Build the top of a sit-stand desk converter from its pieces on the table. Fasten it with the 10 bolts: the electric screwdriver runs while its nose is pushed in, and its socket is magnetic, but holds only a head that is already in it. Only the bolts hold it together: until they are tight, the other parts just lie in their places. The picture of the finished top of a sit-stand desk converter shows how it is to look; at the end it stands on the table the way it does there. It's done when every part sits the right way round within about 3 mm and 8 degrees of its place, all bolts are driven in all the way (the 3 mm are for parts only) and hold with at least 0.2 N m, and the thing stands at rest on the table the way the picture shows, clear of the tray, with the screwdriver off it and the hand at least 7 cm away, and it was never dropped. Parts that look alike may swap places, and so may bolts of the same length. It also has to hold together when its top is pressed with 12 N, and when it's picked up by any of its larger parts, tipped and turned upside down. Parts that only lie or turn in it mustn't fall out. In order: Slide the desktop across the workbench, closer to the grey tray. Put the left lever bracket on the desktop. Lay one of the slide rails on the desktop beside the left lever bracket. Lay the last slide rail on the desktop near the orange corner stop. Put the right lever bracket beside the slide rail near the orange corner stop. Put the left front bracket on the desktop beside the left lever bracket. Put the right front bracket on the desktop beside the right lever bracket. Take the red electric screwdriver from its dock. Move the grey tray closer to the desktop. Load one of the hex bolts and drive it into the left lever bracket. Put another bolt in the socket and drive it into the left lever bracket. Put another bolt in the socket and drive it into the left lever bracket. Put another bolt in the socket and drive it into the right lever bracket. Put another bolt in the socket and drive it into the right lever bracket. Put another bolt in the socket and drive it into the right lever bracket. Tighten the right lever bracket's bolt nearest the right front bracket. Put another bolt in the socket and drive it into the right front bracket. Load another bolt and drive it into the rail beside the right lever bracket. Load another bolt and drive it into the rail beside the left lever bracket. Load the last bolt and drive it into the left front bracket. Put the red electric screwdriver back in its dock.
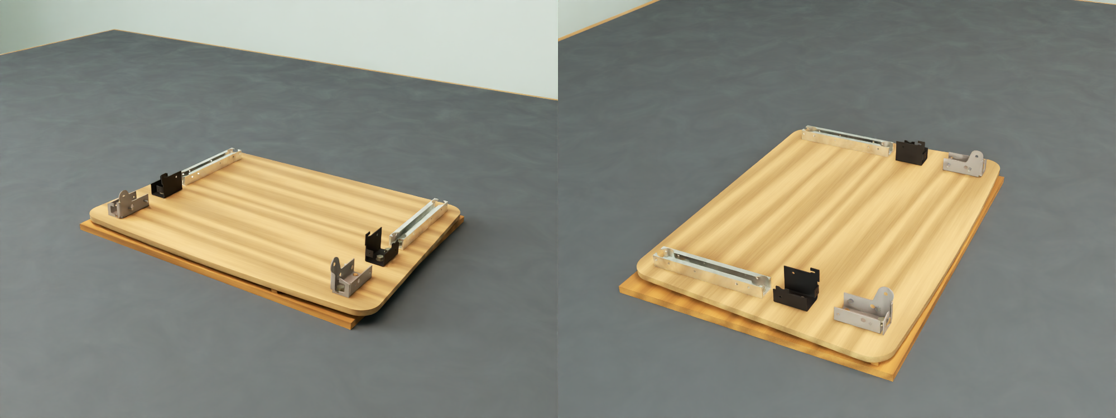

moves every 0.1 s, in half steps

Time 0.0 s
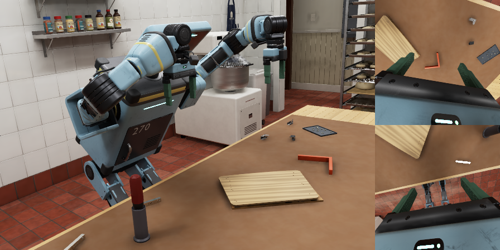C517 R493563545500600500433500426110e438544504 L587562607500600499567500574110e559525677

hold
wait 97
R500496500 L500496500
R498482501e499482503 L498482501e487472501
R498464501e495464504 L498464501e480446499
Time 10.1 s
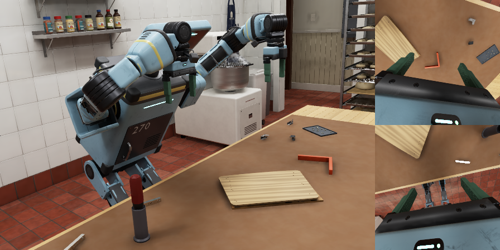C517 R492560545500600500433500426110e437543504 L587559607500600499567500575110e558523677

R498454501499500498500e494452507 L498450501499500498500e480436499
R500454500e494450507 L500450500e484440498
R502454499e496454506 L502454499e488444496
R502464499e500464504 L502468499e492456497
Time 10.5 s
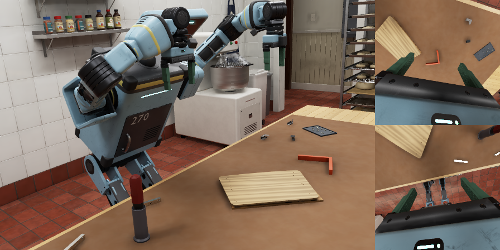C517 R492550545500600500433500426110e436532506 L587548607501600499567500574110e554510676

R502484499501500502500 L502486499501500502500
hold
hold
hold
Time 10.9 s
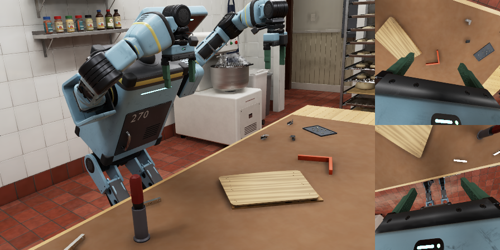C517 R493549545499600500433500426110e436530506 L587547607500600500567500574110e554507675

hold
hold
hold
hold
L500500500
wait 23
B501498500
B504491500
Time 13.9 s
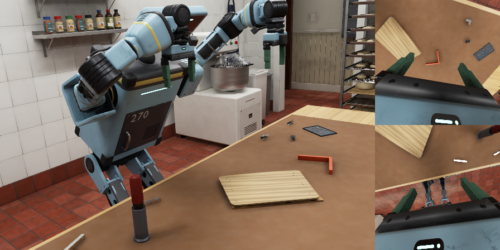C517 R492549545500600500433500426110e436530506 L587547607500600499567500574110e554507675

B507483500
B510476500
B511473500
B510475500
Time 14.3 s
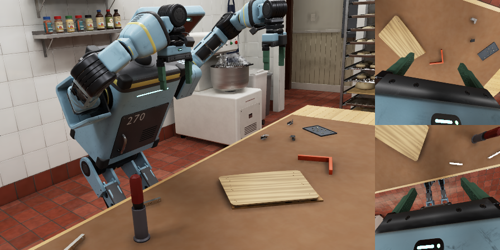C517 R489549535500600500433500426110e433530496 L584547597500600499567500574110e550507665

B508481500
B504490500
hold
hold
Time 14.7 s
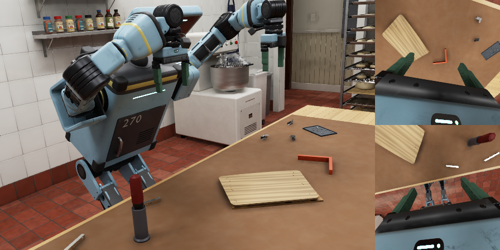C517 R487549529500600500433500426110e431530491 L582547591500600500567500574110e548507660

hold
hold
hold
L499500498
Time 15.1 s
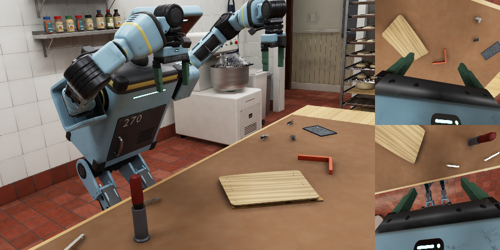C517 R487549530500600500433500426110e431530491 L582547592500600499567500574110e548507660

hold
R500500500
hold
hold
hold
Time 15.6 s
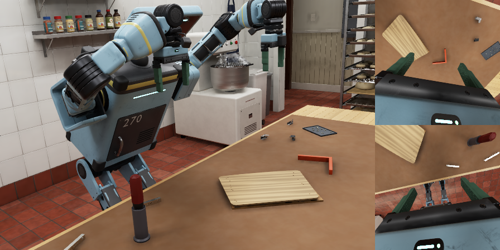C517 R487549529500600500433500426110e431530491 L582547592500600499567500574110e548507660

R501500502
R500502506502502499500
R502504510506506500500
R503506514510508498500
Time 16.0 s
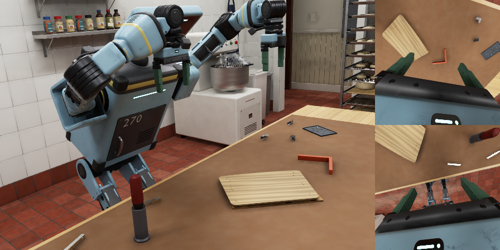C517 R487549531500600503431502428110e431530491 L582547592500600499567500574110e548507660

R503508518513510499500e492500497
R501508525515512501500
R503508531517516500500e492500497
R503508535522520500500
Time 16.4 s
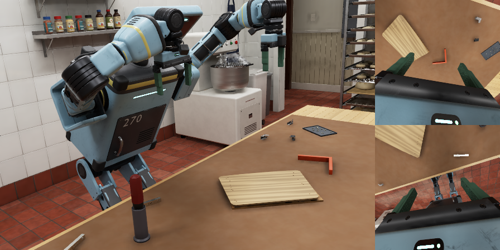C517 R488551537501599515423511437110e430531490 L582547592500600499567500574110e548507660

R502508540524522501500e489504494
R504508544529526504500e487502494
R503502548533530507500
R502500551534532510500e487506494
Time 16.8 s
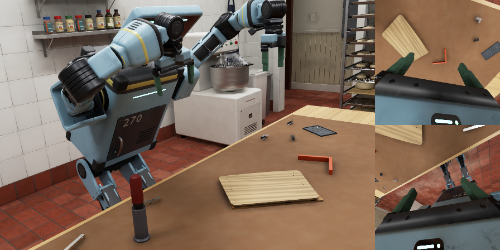C517 R488553547503593537411519458110e428532489 L582547592500600499567500574110e548507660

R503496552537536512500
R504490554540540515500e484506491
R506486555545542521500e482504492
R509482552547544527500
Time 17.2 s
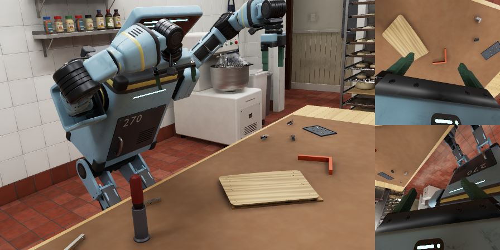C517 R490550559506578562401513493110e424532488 L582547592500600500567500574110e548507660

R512476549550548530500e481510490
R515468546552550536500
R520462540554552541500e479508491
R527462530558552546500e477508492
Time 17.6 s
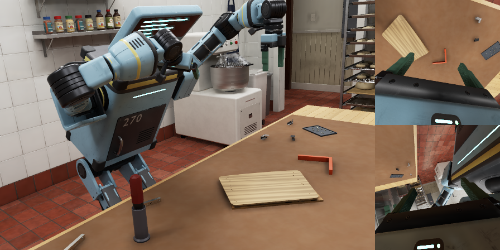C517 R493544568514555582405484527110e421535486 L582547592500600499567500574110e548507660

R533458519561552552500
R539458506563552557500e477512492
R545462494566554560500
R552466478567554564500
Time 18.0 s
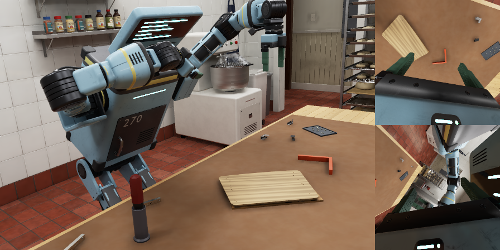C517 R503534570537519591445426538110e416537484 L582547592500600499567500574110e548507660

R555474466571552567500
R560486451574552570500
R559502437577552571500
R556516423579554570500
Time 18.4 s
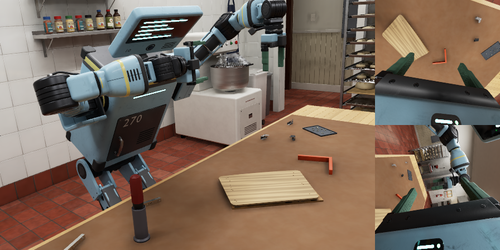C517 R514532560564500577497400503110e411539482 L582547592500600499567500574110e548507660

R551534414578552569500
R545550406580554568500
R537564400578556564500
R524578396578560562500
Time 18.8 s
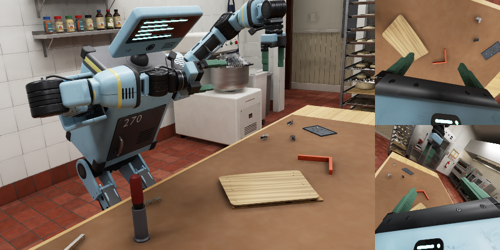C517 R525544536592505540533434432110e406541481 L582547592500600499567500574110e548507660

R510588391574562557500e478506498
R496594390566562554500
R484594391558564551500
R471592396550564547500
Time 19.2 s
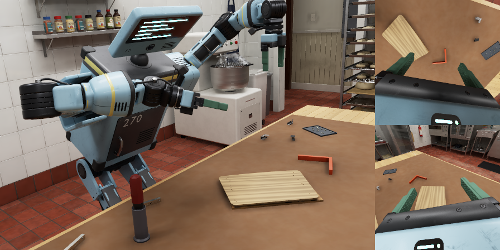C517 R524562515595530507513482403110e401542481 L582547592500600499567500574110e548507660

R456588397541564546500
R446578403532560545500
R438566412528554545500
R432552423522548545500
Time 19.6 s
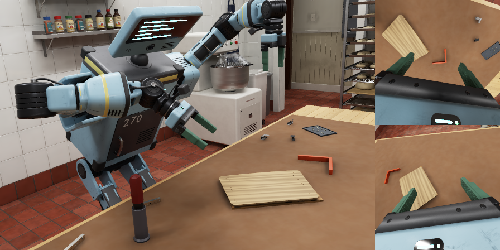C517 R513580494576562480469506405110e397542481 L582547592500600499567500574110e548507660

R431538437517540543500e496478506
R434526450516532541500
R434516461515526539500
R438508472514520535500
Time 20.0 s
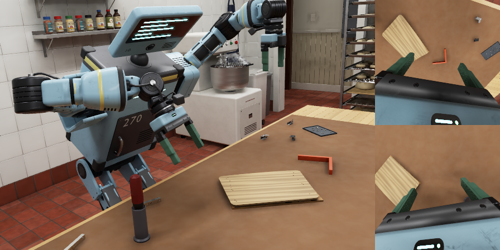C517 R495588481542587473442504419110e396539482 L582547592500600499567500574110e548507660

R442498482515516533500
R447492490516512530500e500480506
R451490495517508528500
R455486500516506524500
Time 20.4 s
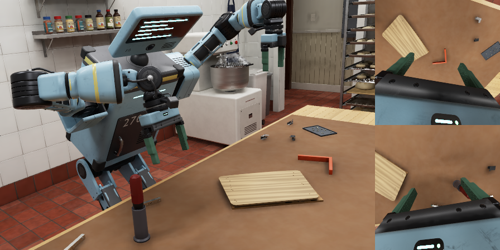C517 R483587480520596483434500425110e395536483 L582547592500600499567500574110e548507660

R461484504515504522500
R466484507515502518500e500486504
R469486508515502516500
R472486506512502515500
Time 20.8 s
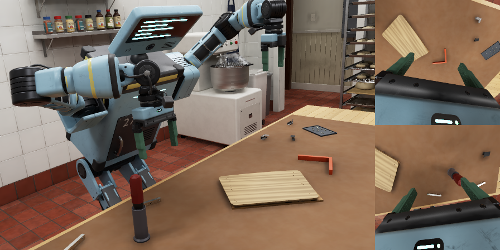C517 R475583481506600493433499426110e395533484 L582547592500600499567500574110e548507660

R477488507511500511500
R483490506509500507500
R487492505507500506500e500492504
R491494504504500505500
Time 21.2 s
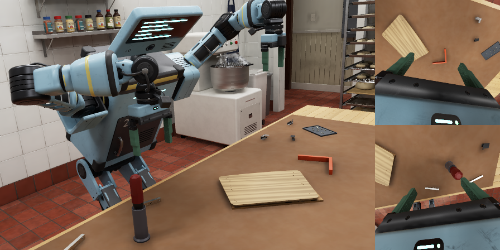C517 R472581482501600499433500426110e394532484 L582547592500600500567500574110e548507660

hold
R500498500
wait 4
L501500502
L505498507
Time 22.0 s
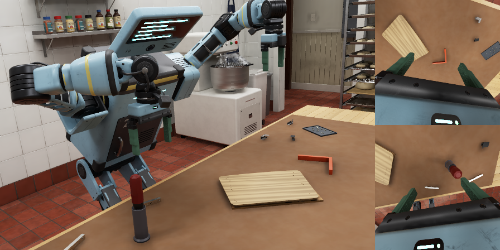C517 R471581482500600500433500426110e394532484 L582547592500600499567500574110e548507660

L508494516497500499500
L511492524495498498500
L513492529495498498500e494496530
L517492534494498496500
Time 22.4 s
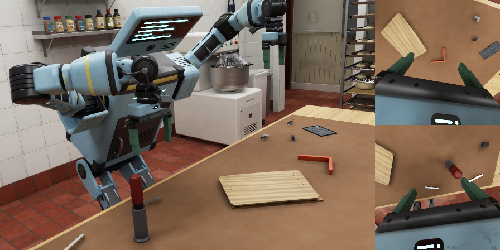C517 R472581482500600500433500426110e394532484 L584546597502600497566501575110e548507665

L520490540494498496500
L521492548492498497500e493504548
L521492554490498497500
L520494559490498495500e490510557
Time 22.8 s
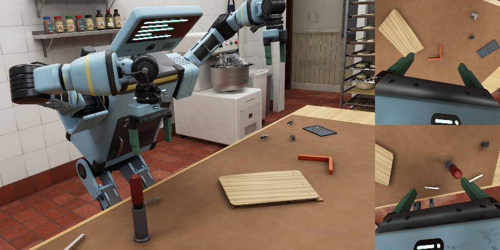C517 R472581482500600500433500426110e394532484 L588544605504600491565504576110e547509675

L522498562490500495500
L520502563488500496500e490520564
L520506563486502497500
L515512561484504498500e489532566
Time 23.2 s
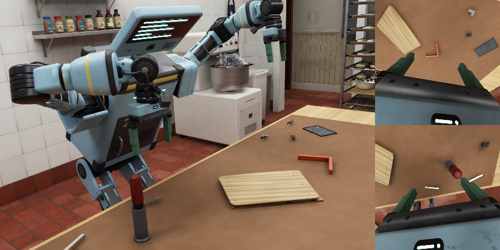C517 R472581482500600500433500426110e394532484 L593544621508598481566509575110e544513690

L512520560482504498500
L509524552482506498500e490548564
L506532545482508498500e490552557
L502536533480512497500e493562554
